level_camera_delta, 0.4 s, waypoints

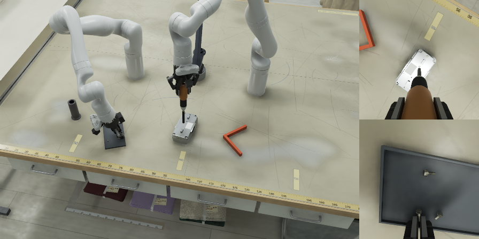R -286 1298 1152, 25 96 11, -40 0 92, 2. L 5 1046 1177, 1 100 -2, -96 0 -28, 36. Camera 1328, -1 72 69, 100 1 0

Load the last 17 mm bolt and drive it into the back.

R500488501508522496498 L500499500502500501464
